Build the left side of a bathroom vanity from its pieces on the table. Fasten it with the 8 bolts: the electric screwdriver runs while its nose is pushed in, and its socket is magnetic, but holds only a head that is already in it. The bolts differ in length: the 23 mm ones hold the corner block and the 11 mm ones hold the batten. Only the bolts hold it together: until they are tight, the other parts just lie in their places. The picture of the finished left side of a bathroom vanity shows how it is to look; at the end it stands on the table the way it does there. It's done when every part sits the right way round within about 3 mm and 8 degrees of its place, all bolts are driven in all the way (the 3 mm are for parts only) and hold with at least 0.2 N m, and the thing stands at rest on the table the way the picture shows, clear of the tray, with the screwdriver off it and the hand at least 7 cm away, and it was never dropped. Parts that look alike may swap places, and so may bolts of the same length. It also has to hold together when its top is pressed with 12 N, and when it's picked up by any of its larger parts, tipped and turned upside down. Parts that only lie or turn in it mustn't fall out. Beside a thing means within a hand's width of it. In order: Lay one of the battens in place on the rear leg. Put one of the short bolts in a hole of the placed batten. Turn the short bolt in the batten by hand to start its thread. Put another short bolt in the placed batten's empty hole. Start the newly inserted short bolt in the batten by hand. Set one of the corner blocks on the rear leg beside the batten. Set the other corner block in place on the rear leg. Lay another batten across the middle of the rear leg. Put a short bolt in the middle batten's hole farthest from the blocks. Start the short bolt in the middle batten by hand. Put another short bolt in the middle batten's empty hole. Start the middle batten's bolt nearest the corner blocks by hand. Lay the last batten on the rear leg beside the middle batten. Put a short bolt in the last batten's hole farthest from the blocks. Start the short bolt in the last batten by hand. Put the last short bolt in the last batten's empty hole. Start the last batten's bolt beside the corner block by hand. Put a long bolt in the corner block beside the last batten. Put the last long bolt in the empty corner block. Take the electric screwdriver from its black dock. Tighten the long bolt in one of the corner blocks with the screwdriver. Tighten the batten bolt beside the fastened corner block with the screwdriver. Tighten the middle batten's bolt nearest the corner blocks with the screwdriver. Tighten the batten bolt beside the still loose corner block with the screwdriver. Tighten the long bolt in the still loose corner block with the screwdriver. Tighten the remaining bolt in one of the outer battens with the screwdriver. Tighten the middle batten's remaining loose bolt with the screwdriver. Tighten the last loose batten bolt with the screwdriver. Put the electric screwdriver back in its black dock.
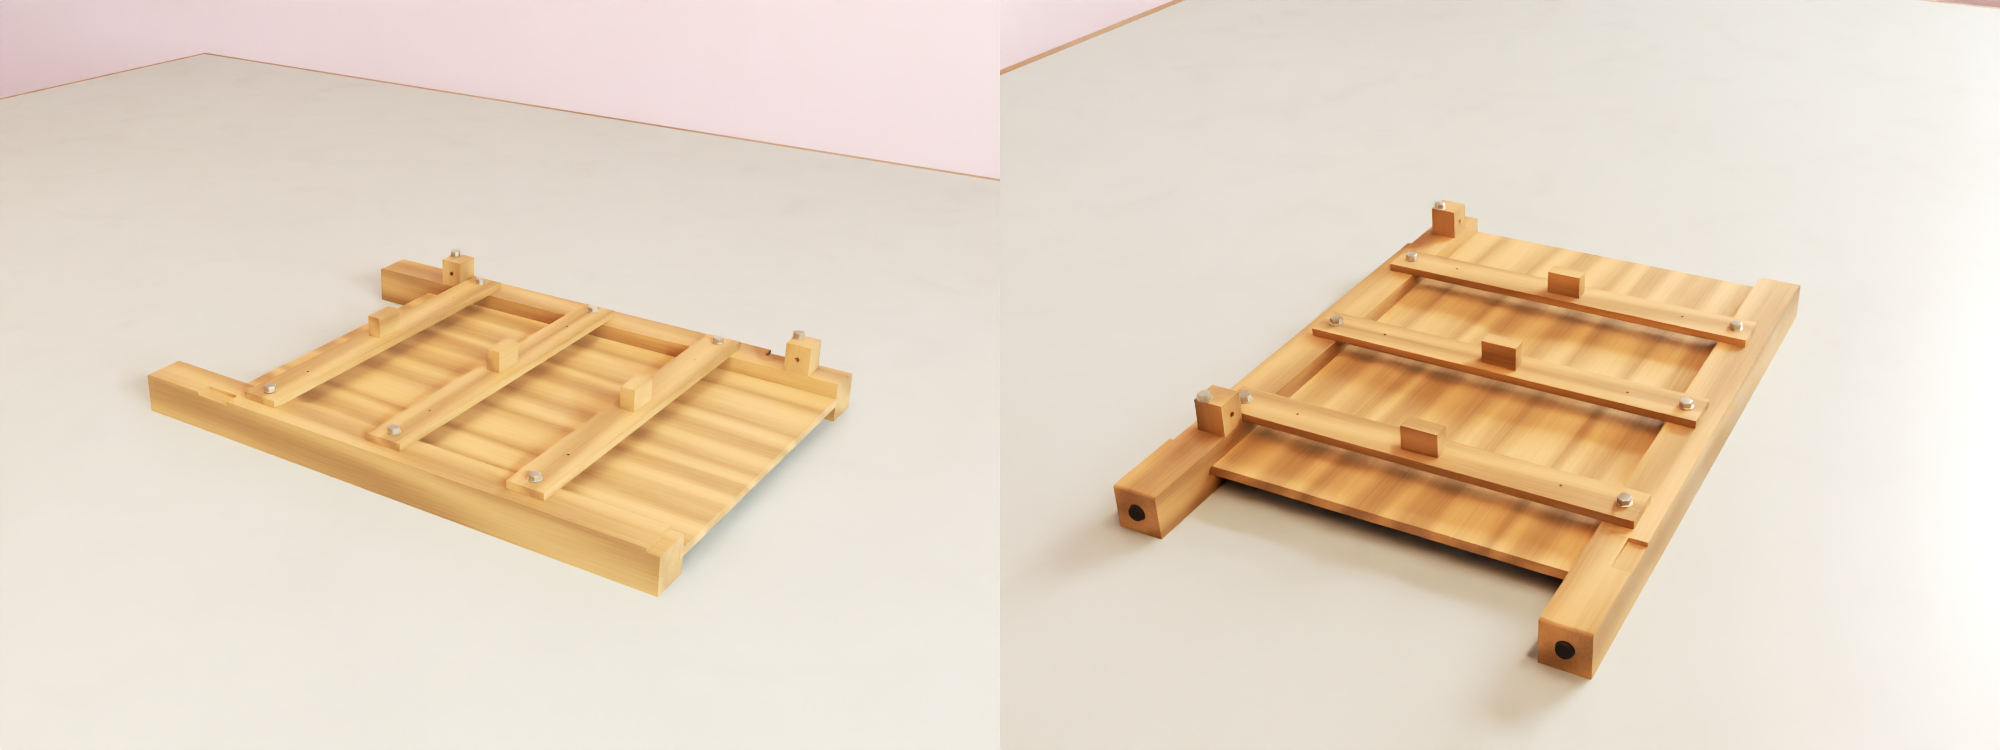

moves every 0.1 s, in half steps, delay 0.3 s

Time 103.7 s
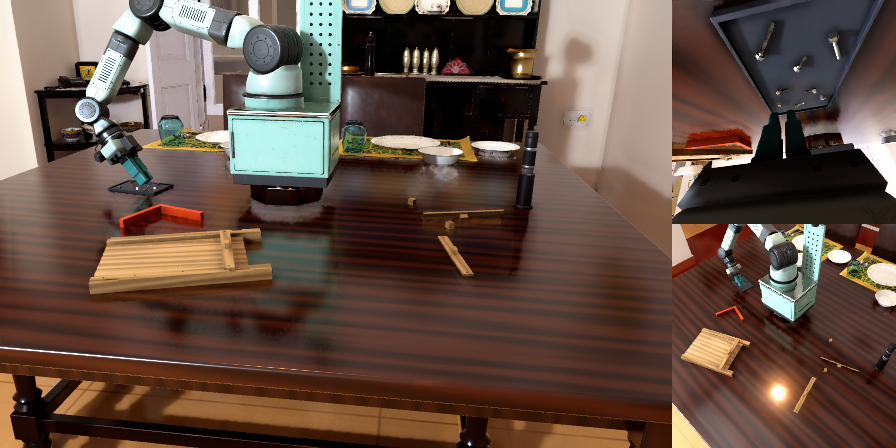C519 R371597620561577481529500596011e377484650

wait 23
R501502498
R501508498
R502510497
R502510497
R501510498
R498510499
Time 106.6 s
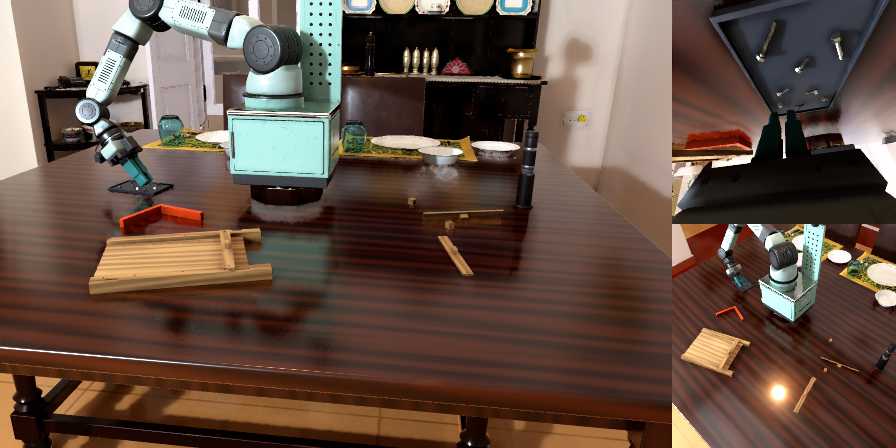C519 R371598620561577481529500596011e377485650

R498508499
R500506500
hold
R500502500
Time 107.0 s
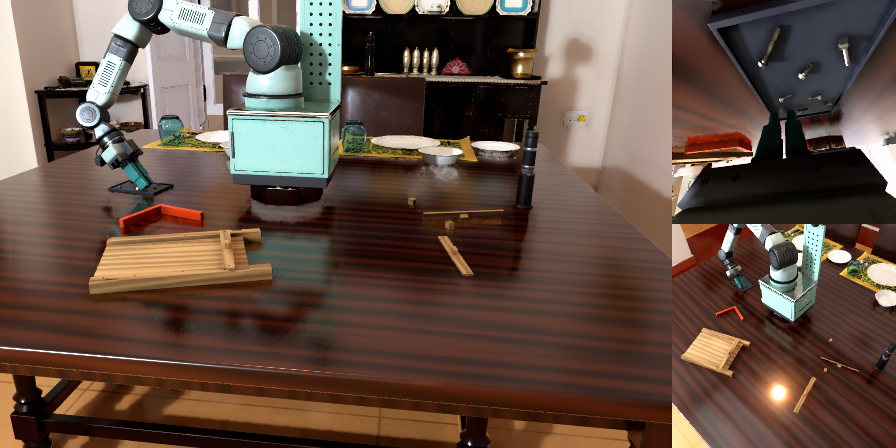C519 R371600619561577481529500596011e376487650

R500502500
R500502500
R500502500
R500502500
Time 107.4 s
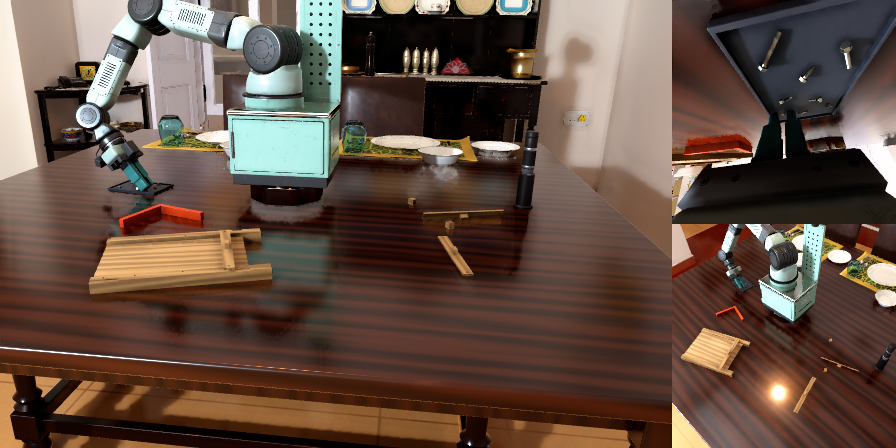C519 R371601619561577481529500596011e376487650

R500502500
R500502500
R500500500
hold
hold
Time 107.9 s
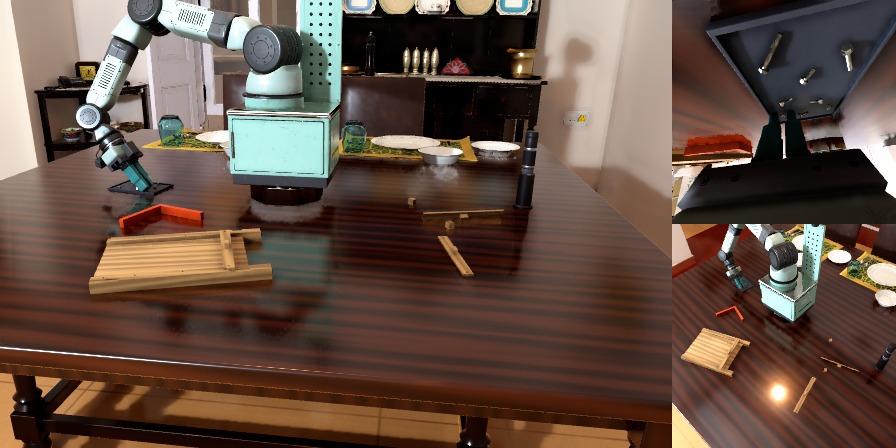C519 R371601619561577481529500596011e376488650

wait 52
R500500500500500500489
R500502500
hold
hold
R501494498
R502474497506504499500
R512456486514516497500
R529452464533534493500
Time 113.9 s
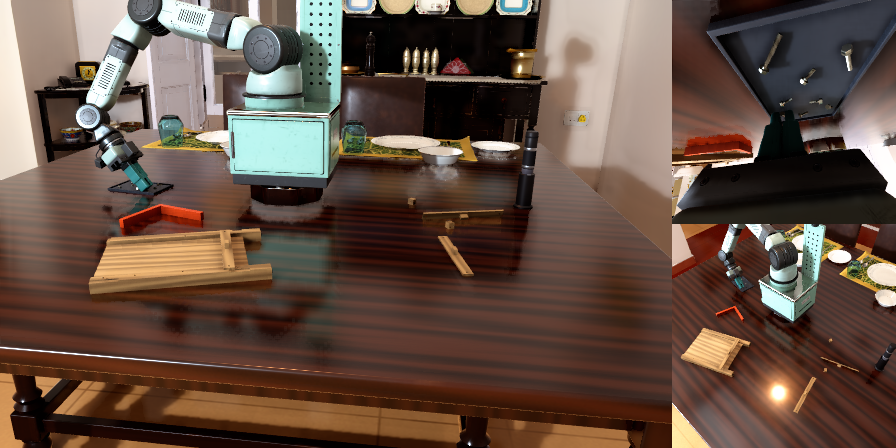C519 R371601619561577481529500596006e376487650

R545456443547548491500
R552462426549552492500
R553470420546550492500
R554478416544548496500
